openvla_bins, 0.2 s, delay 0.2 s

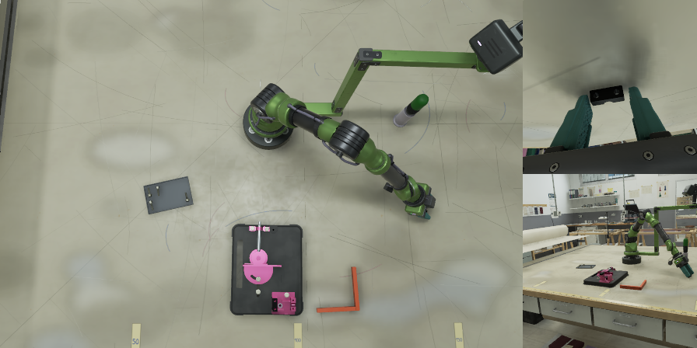R 534 110 1349, 58 32 75, 30 -94 17, 47. Camera 1364, 1 -18 -98

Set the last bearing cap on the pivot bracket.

128 128 128 128 128 128 71
